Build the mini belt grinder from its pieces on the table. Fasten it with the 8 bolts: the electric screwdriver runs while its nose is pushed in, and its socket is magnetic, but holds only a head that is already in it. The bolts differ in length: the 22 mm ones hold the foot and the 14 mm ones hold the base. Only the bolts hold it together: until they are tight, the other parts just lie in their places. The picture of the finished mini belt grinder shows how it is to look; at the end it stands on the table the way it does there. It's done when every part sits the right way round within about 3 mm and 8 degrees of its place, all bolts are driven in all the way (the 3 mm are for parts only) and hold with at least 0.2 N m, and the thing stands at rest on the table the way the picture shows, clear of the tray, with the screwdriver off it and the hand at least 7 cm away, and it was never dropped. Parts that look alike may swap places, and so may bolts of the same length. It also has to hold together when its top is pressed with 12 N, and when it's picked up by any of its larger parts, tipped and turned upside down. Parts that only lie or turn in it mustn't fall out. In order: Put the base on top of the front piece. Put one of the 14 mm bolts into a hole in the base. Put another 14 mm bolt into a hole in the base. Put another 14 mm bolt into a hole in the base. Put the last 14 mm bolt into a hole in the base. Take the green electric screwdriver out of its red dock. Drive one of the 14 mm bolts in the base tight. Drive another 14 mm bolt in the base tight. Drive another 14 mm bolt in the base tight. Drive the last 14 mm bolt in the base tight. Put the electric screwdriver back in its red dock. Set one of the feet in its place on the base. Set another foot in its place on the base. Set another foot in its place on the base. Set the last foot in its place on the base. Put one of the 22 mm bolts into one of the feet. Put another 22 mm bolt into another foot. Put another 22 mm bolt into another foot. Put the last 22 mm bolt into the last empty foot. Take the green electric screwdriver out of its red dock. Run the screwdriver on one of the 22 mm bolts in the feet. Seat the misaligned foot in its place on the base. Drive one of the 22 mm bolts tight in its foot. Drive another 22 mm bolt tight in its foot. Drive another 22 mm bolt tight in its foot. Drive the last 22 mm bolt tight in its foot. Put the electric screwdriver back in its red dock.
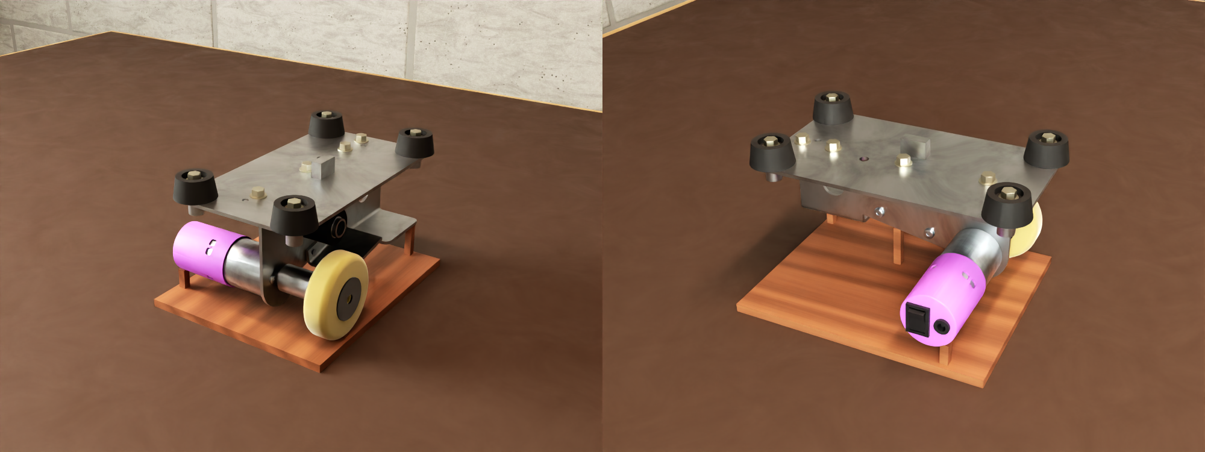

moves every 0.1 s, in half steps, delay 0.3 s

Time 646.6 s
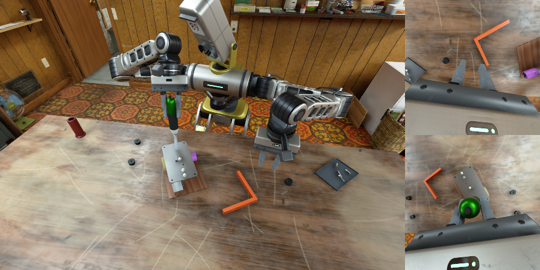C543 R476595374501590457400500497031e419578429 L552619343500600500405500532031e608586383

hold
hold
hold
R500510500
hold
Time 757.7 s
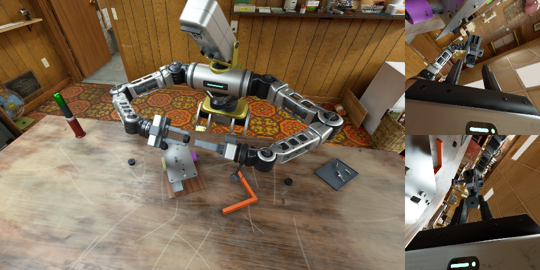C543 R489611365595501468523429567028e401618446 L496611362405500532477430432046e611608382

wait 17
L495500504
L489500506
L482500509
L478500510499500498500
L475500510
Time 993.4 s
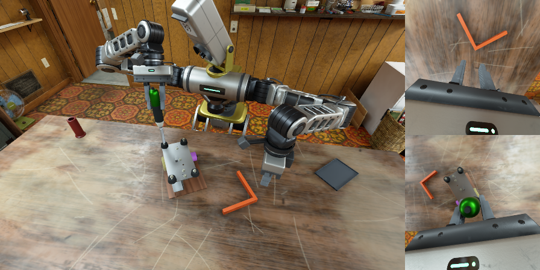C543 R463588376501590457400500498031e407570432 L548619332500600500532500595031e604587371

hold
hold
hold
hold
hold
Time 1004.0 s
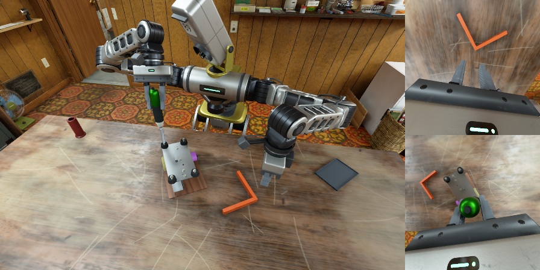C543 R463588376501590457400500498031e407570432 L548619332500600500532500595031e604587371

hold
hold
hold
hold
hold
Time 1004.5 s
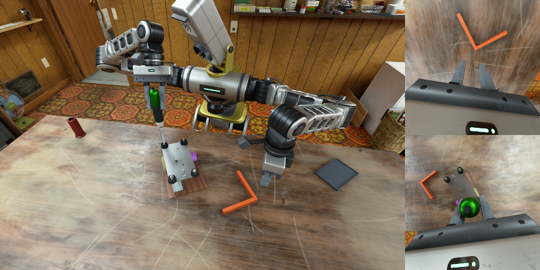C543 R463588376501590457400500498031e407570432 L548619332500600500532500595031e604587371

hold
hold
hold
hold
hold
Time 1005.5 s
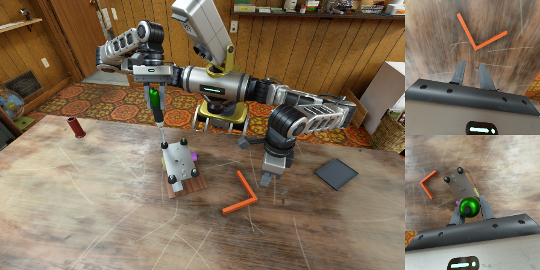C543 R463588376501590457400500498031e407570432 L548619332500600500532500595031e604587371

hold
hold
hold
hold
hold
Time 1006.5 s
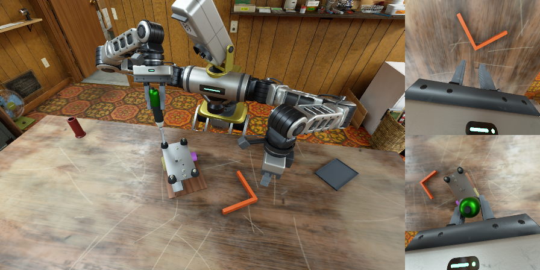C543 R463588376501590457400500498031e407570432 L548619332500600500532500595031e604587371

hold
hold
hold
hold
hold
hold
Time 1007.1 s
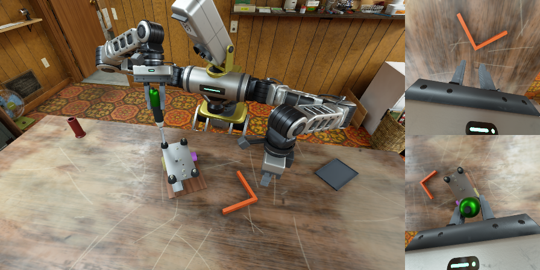C543 R463588376501590457400500498031e407570432 L548619332500600500532500595031e604587371

hold
hold
hold
hold
hold
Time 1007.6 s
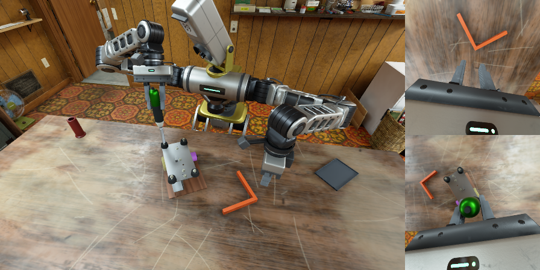C543 R463588376501590457400500498031e407570432 L548619332500600500532500595031e604587371

hold
hold
hold
hold
hold
hold
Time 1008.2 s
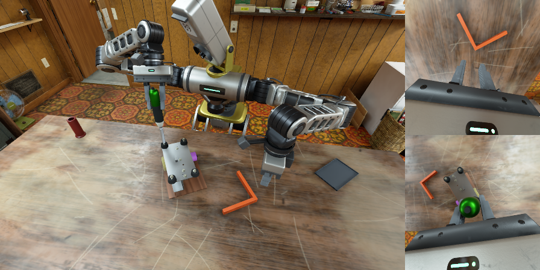C543 R463588376501590457400500498031e407570432 L548619332500600500532500595031e604587371

hold
hold
hold
hold
hold
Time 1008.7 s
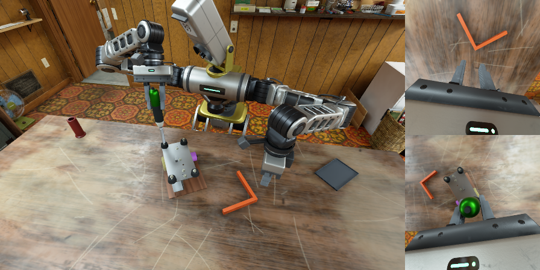C543 R463588376501590457400500498031e407570432 L548619332500600500532500595031e604587371

hold
hold
hold
hold
hold
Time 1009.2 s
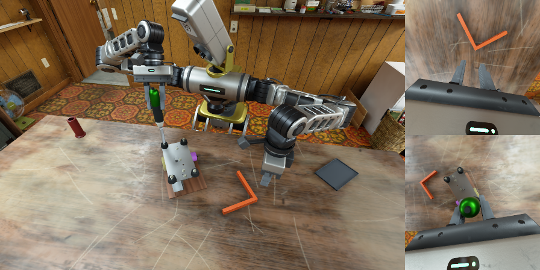C543 R463588376501590457400500498031e407570432 L548619332500600500532500595031e604587371

hold
hold
hold
hold
hold
hold
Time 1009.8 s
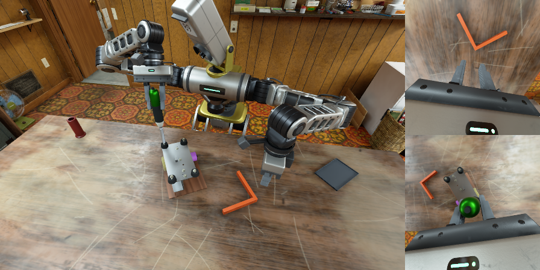C543 R463588376501590457400500498031e407570432 L548619332500600500532500595031e604587371

hold
hold
hold
hold
hold
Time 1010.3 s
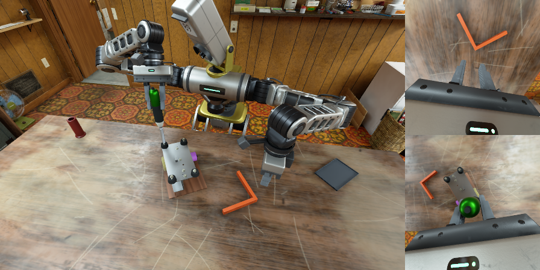C543 R463588376501590457400500498031e407570432 L548619332500600500532500595031e604587371

hold
hold
hold
hold
hold
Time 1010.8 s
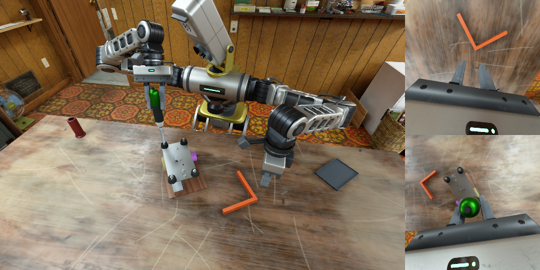C543 R463588376501590457400500498031e407570432 L548619332500600500532500595031e604587371

hold
hold
hold
hold
hold
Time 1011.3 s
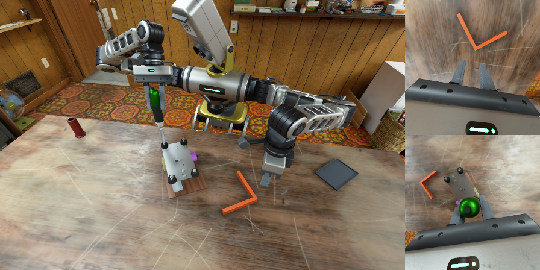C543 R463588376501590457400500498031e407570432 L548619332500600500532500595031e604587371

hold
hold
hold
R500500500
R500496500
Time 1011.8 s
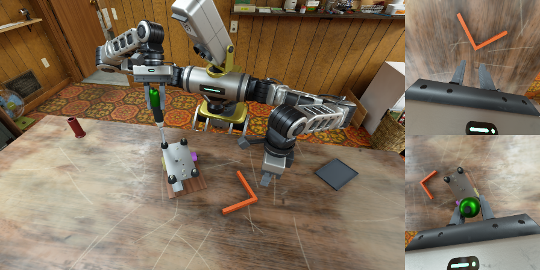C543 R463588376501590457400500498031e407570432 L548619332500600500532500595031e604587371

R498490499
R497482500
R498478503
R488480503
R471482506
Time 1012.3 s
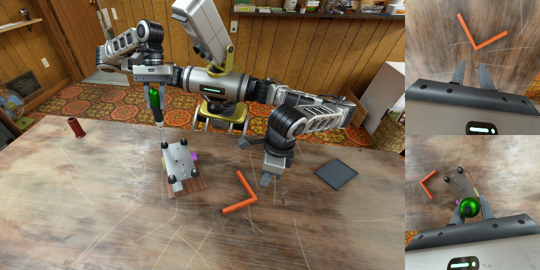C543 R463587376501591458400500498031e408569432 L548619332500600500532500595031e604587371

R447484508
R426488510
R409492513
R401494517e462524552
R409494516
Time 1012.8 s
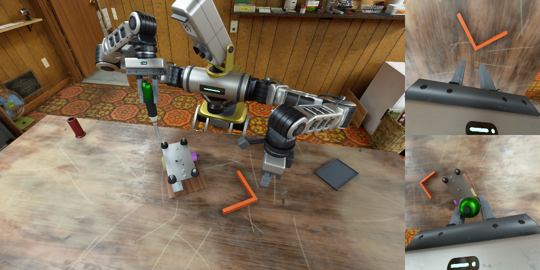C543 R457582377501591458400500498031e406570435 L548619332500600500532500595031e604587371

R423494513
R445496507
R466498502
R484498501
hold
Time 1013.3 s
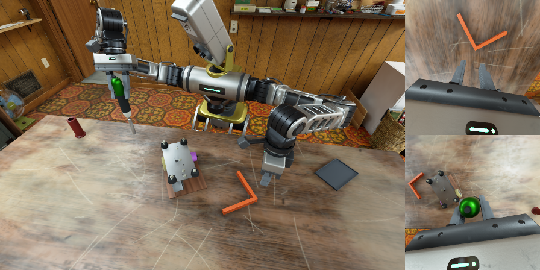C543 R433581380501591458400500498031e397576447 L548619332500600500532500595031e604587371

hold
hold
hold
hold
hold
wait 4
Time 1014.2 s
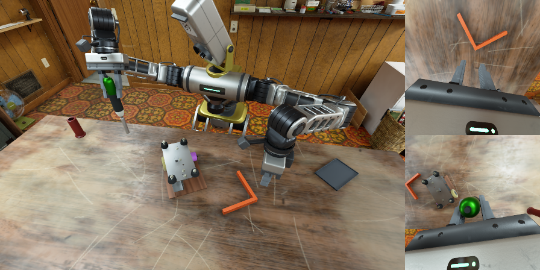C543 R429581381500591458400500498031e396577449 L548619332500600500532500595031e604587371

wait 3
L492500504498506499500
L481500509498516499515e492482501
L467500518498530496500
L453498527496544492500
L434500536494558491500
L418500544491570491500
L410500548490576493500
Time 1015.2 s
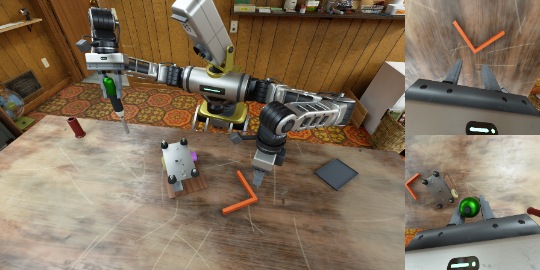C543 R429581381501591458400500498031e396578449 L543619335502600499547500588046e602584371

L411500551490578493500e442480485
L412502550489574495500
L416504548488572496500
L414504546488572499500
L407502549487574501500
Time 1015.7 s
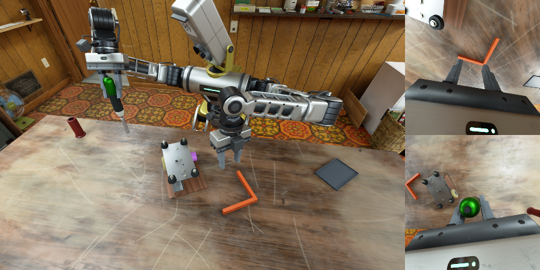C543 R429581381500591458400500498031e396577449 L521619347506599487592500540046e589580366

L406502550487574501500
L409502550488572503500
L407502549488572506500e446498500
L403502551490576507500
L402500552491576509500
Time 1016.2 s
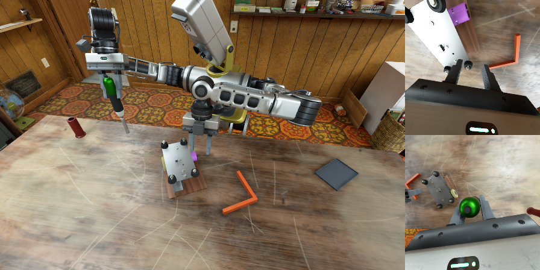C543 R429581381500591458400500498031e396577449 L496620360493597475596500473046e572579363

L404502554491574509500
L417504549493566510500
L436506540496552509500
L460508525497534508500
L477510515498520503500
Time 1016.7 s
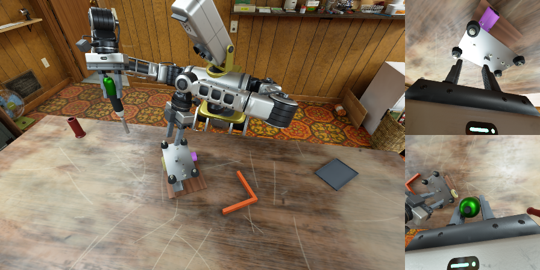C543 R429581381500591458400500498031e396577449 L473620372472594478562500422046e557580364

L490508507499510502500
hold
hold
L500500500
hold
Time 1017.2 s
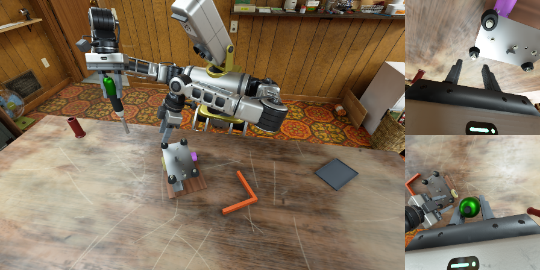C543 R429581381501591458400500498031e396577449 L463622379462591485536500407046e551584364

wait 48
L500504500
L503508500
L503518500
L503528500
L501530498
L500526500
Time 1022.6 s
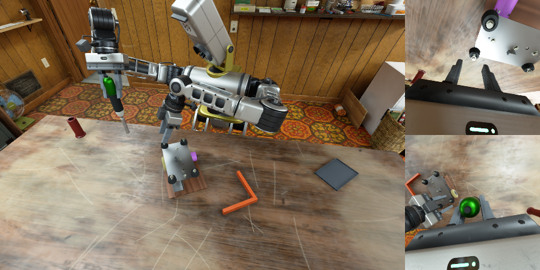C543 R429581381501591458400500498031e396577449 L463623379462591485536500407046e551584363

L500522500
L500520500
L500514500
L500510500
hold
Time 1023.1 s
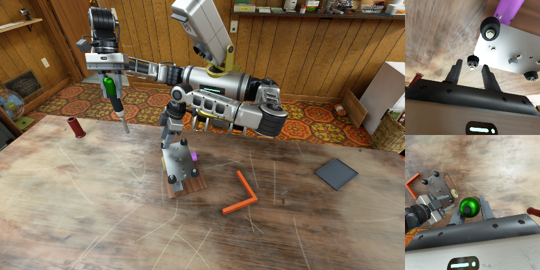C543 R429581381501591458400500498031e396577449 L463630379462591485536500407046e551588362

hold
L500500500500500500460
L500500500500500500460
L500500500500500500460
hold
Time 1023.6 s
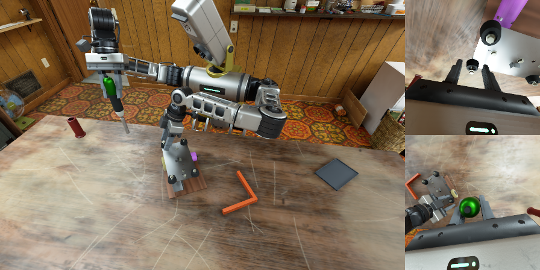C543 R429581381501591458400500498031e396577449 L463633379462591485536500407046e551589362

hold
hold
hold
hold
hold
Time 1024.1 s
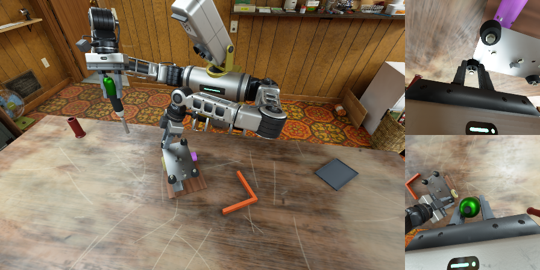C543 R429581381501591458400500498031e396577449 L463633379462591485536500407026e551589362

hold
hold
hold
hold
hold
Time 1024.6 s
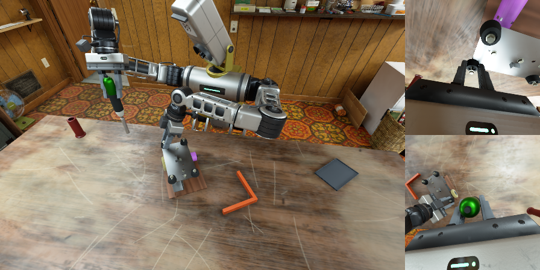C543 R429581381501591458400500498031e396577449 L463633379462591485536500407026e551589362

hold
hold
hold
hold
hold
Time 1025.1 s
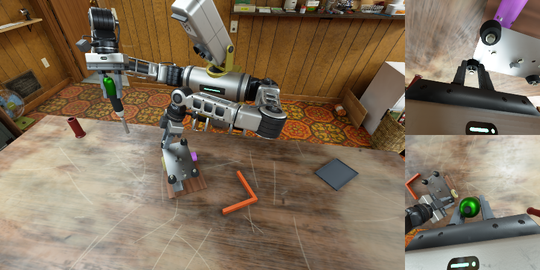C543 R429581381501591458400500498031e396577449 L463633379462591485536500407026e551589362

hold
hold
hold
hold
hold
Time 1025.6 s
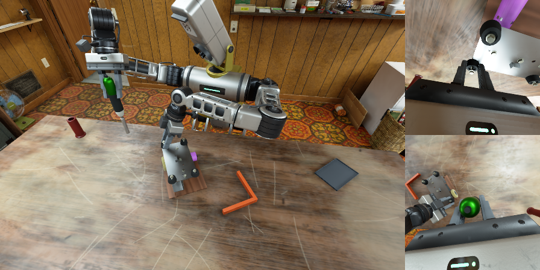C543 R429581381501591458400500498031e396577449 L463633379462591485536500407026e551589362

hold
hold
hold
hold
hold
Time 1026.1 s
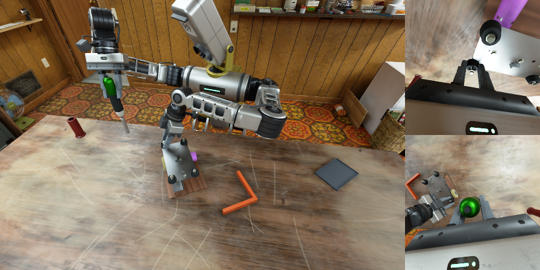C543 R429581381501591458400500498031e396577449 L463633379462591485536500407026e551589362

hold
hold
hold
hold
hold
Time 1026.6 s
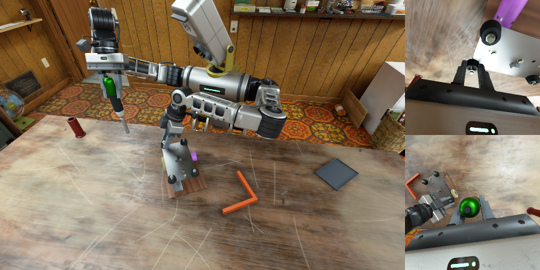C543 R429581381501591458400500498031e396577449 L463633379462591485536500407026e551589362

hold
hold
hold
hold
L500498497
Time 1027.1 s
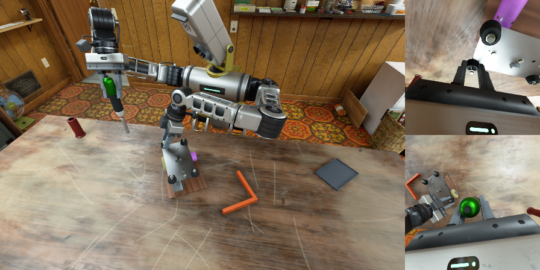C543 R429581381501591458400500498031e396577449 L463633379462591485536500407026e551589362

hold
L500500497
L501500496
L501500496
L501500496
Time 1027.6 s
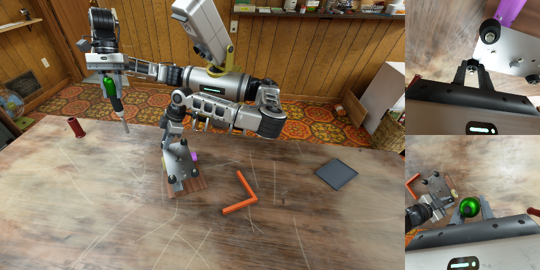C543 R429581381501591458400500498031e396577449 L463633379462591485536500407026e551589362

L499500494
hold
hold
hold
hold
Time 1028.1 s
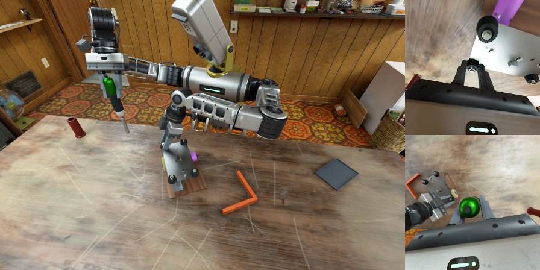C543 R429581381501591458400500498031e396577449 L463633377462591485536500407026e552589362

hold
hold
hold
hold
hold
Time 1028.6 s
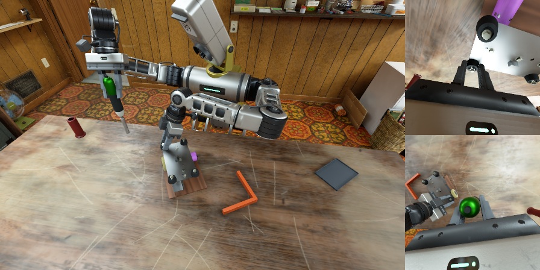C543 R429581381501591458400500498031e396577449 L463633377462591485536500407026e552589362

hold
hold
hold
hold
L501500498
hold
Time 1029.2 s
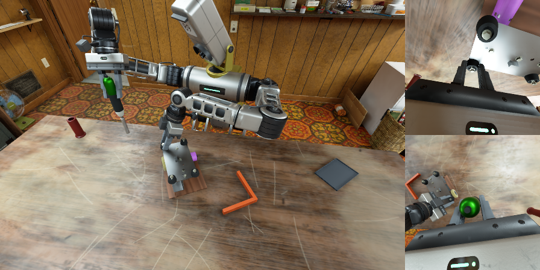C543 R429581381501591458400500498031e396577449 L463633377462591485536500407026e552589362

hold
hold
hold
hold
hold
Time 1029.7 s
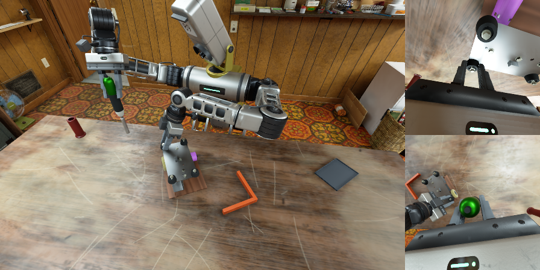C543 R429581381501591458400500498031e396577449 L463633377462591485536500407026e552589362

hold
hold
hold
hold
hold
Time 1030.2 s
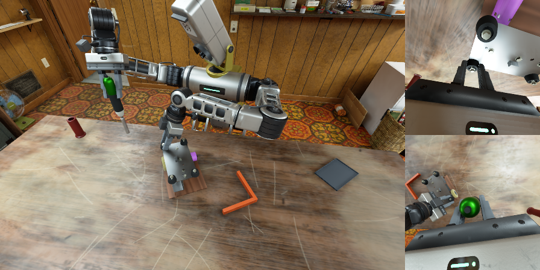C543 R429581381501591458400500498031e396577449 L463633377462591486536500407026e552589362

hold
hold
hold
hold
hold
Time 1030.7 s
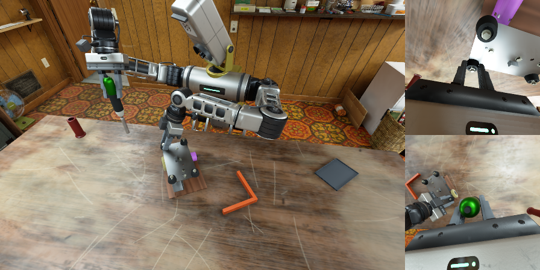C543 R429581381501591458400500498031e396577449 L463633377462591486536500407026e552589362

hold
hold
hold
hold
hold
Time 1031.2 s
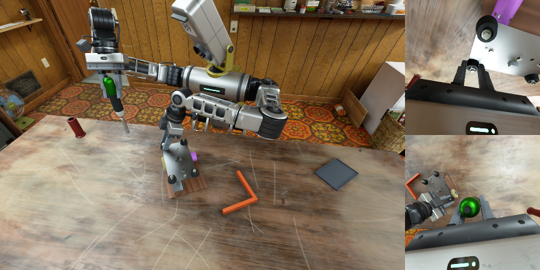C543 R429581381501591458400500498031e396577449 L463633377462591486536500407026e552589362

hold
hold
hold
hold
hold
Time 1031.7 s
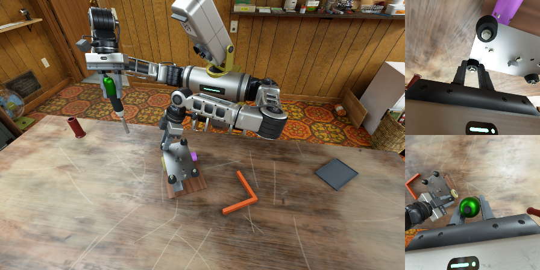C543 R429581381501591458400500498031e396577449 L463633377462591486536500407026e552589362

hold
hold
hold
hold
hold
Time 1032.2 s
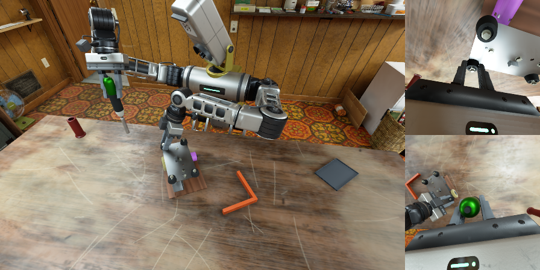C543 R429581381501591458400500498031e396577449 L463633377462591486536500407026e552589362

hold
hold
hold
hold
hold
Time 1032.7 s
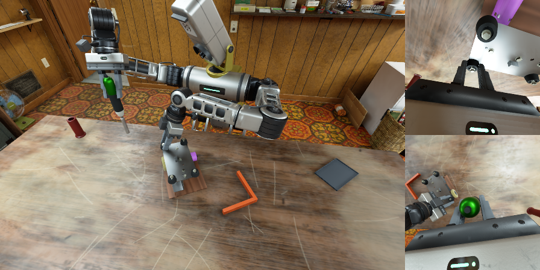C543 R429581381501591458400500498031e396577449 L463633377462591486536500407026e552589362

hold
hold
hold
hold
L500500500500500500514
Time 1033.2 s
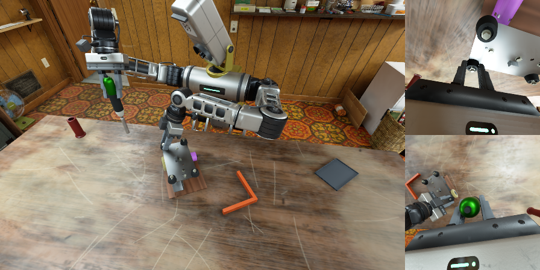C543 R429581381501591458400500498031e396577449 L463633377462591486536500407026e552589362

L500500500500500500513
hold
hold
hold
hold
hold
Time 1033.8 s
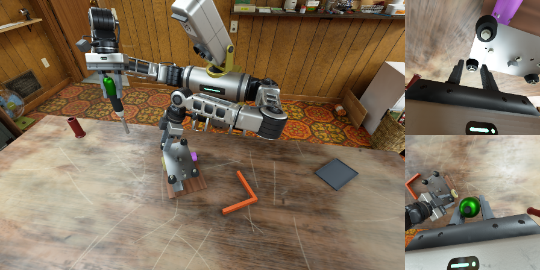C543 R429581381501591458400500498031e396577449 L463633377462591486536500407039e552589362

hold
L500498500
L500494500
L500488500
L500476500
L500464500
L500466500
